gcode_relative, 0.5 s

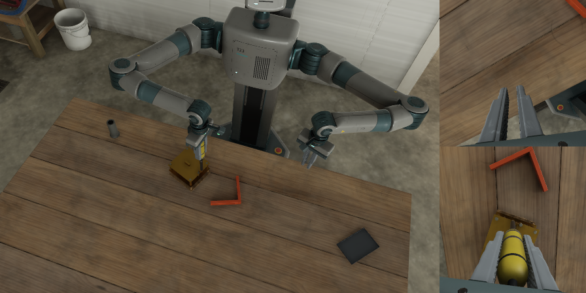R 541 -87 220, -1 1 -100, 98 -18 -1, 31. L 446 331 218, 0 0 -100, -36 -93 0, 14. Base. Camera 1308 218 1468, -54 -16 -82, -32 95 2

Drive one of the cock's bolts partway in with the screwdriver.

T1 G91 G1 X1.5 Y4.2 Z0.0 A0.0 B0.0 C0.0 S0.0
